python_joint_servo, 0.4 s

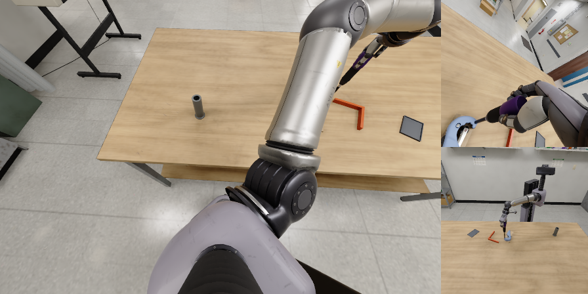R joints 136 42 -99 68 -103 54 139, 162 -739 223, 6 2 -100, 21 -98 -1, 26, tips 14 18 104, 21 55 105, 6 58 105, -8 36 47. Torso joints 668. Base. Head -40 64. Camera 97 -42 560, 34 -28 -90, -64 -77 0
arm.servo_j([2.372, 0.732, -1.733, 1.184, -1.806, 0.950, 2.433])
arm.gripper.move(0.026)
arm.move_thumb(0.014, 0.018, 0.104)
arm.move_index(0.021, 0.055, 0.105)
arm.move_middle(0.006, 0.058, 0.105)
arm.move_ring(-0.008, 0.036, 0.047)
torso.move(0.668)
base.move(0.000, 0.000, 0.000)
head.move(-0.697, 1.117)

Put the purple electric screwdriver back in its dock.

arm.servo_j([2.385, 0.720, -1.773, 1.164, -1.819, 0.987, 2.457])
arm.gripper.move(0.011)
arm.move_thumb(0.016, 0.049, 0.094)
arm.move_index(0.018, 0.040, 0.099)
arm.move_middle(0.005, 0.043, 0.099)
arm.move_ring(-0.008, 0.035, 0.048)
